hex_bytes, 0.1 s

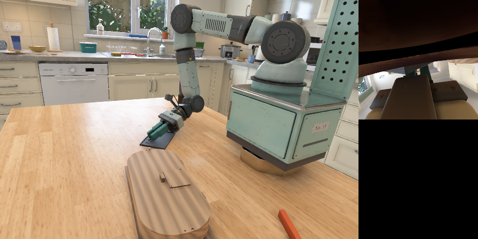R -78 349 755, -69 43 -59, 65 1 -76, 14. Camera 370, 2 35 94, 100 -7 0

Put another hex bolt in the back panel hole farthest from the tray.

80F7FD803800800800DB0
